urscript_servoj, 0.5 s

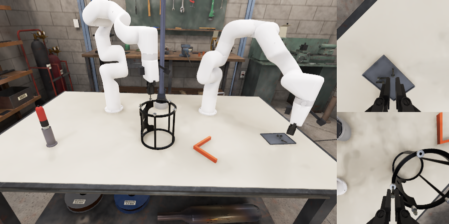R joints 32 -18 14 130 5 67 105, 319 -45 252, 0 0 -100, 88 47 0, 7. L joints -37 16 -9 123 4 42 4, 403 682 85, 0 0 -100, 80 -61 0, 10. Camera 1145 40 559, -89 1 -46, 0 100 3
servoj([0.5509, -0.3088, 0.2518, 2.2750, 0.0877, 1.1682, 1.8346]) # right
rq_move(235) # right
servoj([-0.6545, 0.2754, -0.1491, 2.1405, 0.0621, 0.7301, 0.0785]) # left
rq_move(225) # left

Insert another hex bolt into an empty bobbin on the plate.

servoj([0.5508, -0.3023, 0.2555, 2.2902, 0.0885, 1.1448, 1.8362]) # right
rq_move(254) # right
